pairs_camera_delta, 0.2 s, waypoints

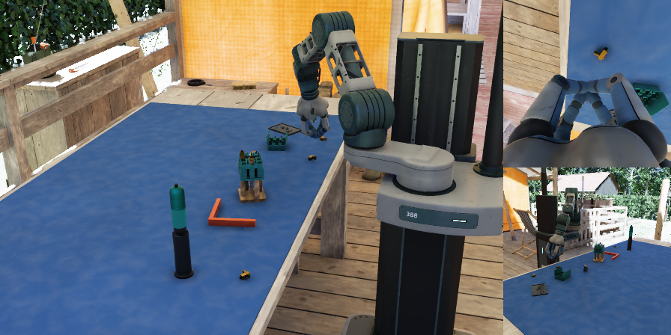R 227 -119 2111, 21 75 63, -67 -36 65, 0, tips 0 -8 154, 10 0 153, 0 9 152, -10 0 154. Base. Camera 823, -3 -92 -40

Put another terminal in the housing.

position x=-21 y=+6 z=-23 rotation rx=-13.6 ry=-11.9 rz=+0.9 thumb thumb_x=+0 thumb_y=+17 thumb_z=-11 index index_x=-25 index_y=+0 index_z=-18 middle middle_x=+0 middle_y=-22 middle_z=-16 ring ring_x=+25 ring_y=+0 ring_z=-18 | base forward=+0 left=+0 turn_left=+0.0
